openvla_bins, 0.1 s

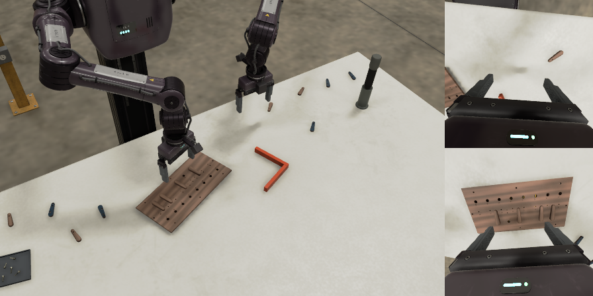R -135 56 1363, -1 68 74, -61 58 -54, 110. L 111 -158 1561, -1 68 73, 86 -37 35, 110. Base. Camera 1148, 0 -68 -74

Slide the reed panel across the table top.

128 128 128 129 130 127 162 128 128 128 128 128 128 255 128 128 128
